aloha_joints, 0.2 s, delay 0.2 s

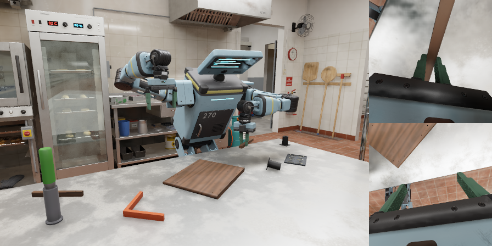R joints 44 108 11 110 115 -104 23, 363 -475 304, 0 0 -100, 0 -100 0, 110. L joints 115 17 -92 119 83 -90 41, 364 13 60, 0 0 -100, 87 48 0, 18. Torso joints 338. Base. Camera 1321 -867 421, -87 46 -19, 47 88 -1
[2.010, 0.290, -1.598, 2.073, 1.445, -1.573, 0.721, 0.17, 0.760, 1.889, 0.190, 1.922, 2.015, -1.821, 0.405, 1.00, 0.338, 0.000, 0.000, 0.000]

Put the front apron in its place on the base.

[2.031, 0.289, -1.570, 2.077, 1.481, -1.594, 0.723, 0.00, 0.760, 1.889, 0.190, 1.922, 2.015, -1.821, 0.405, 1.00, 0.338, 0.000, 0.000, 0.000]
